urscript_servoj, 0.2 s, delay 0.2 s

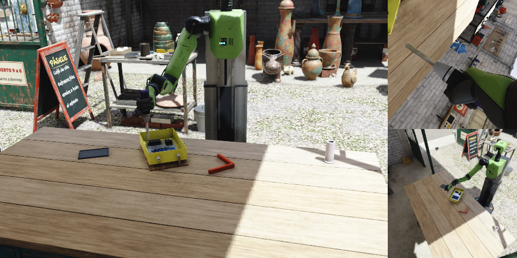R joints 22 25 90 -38 -68, 677 -417 1063, 59 -79 -16, 77 61 -17, 0, tips 36 65 102, 20 36 71, 6 34 70, -9 30 66. Torso joints 777. Base. Camera 2258 -76 1590, -93 -5 -37, -4 100 -3
servoj([0.3759, 0.4430, 1.5794, -0.6698, -1.1909])
rq_move(255)
set_thumb([0.036, 0.065, 0.102])
set_index([0.020, 0.036, 0.071])
set_middle([0.006, 0.034, 0.070])
set_ring([-0.009, 0.030, 0.066])
set_torso([0.777])
set_base([0.000, 0.000, 0.0000])

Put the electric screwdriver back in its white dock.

servoj([0.4151, 0.3678, 1.5570, -0.6723, -1.2636])
set_thumb([0.034, 0.071, 0.098])
set_index([0.021, 0.043, 0.054])
set_middle([0.006, 0.042, 0.057])
set_ring([-0.010, 0.040, 0.051])
set_base([0.000, 0.000, 0.0610])
